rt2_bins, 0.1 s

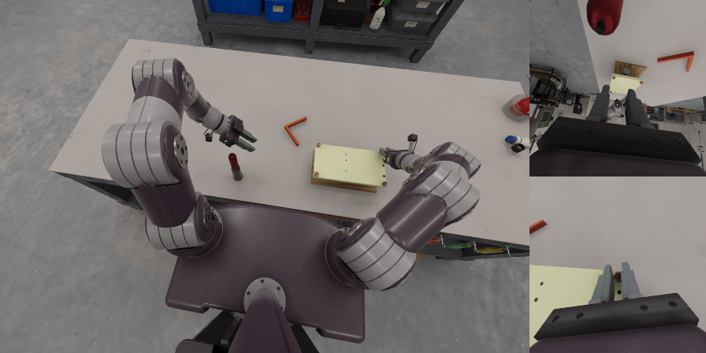R 565 -439 119, 69 18 -70, 24 -97 -1, 18. L 422 126 259, -1 -71 -70, 100 0 -1, 30. Base. Camera 1 8 958, 39 6 -92, 16 -99 0

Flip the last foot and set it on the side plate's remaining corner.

0 129 128 127 128 128 128 254 128 128 128 128 128 128 175 128 128 128
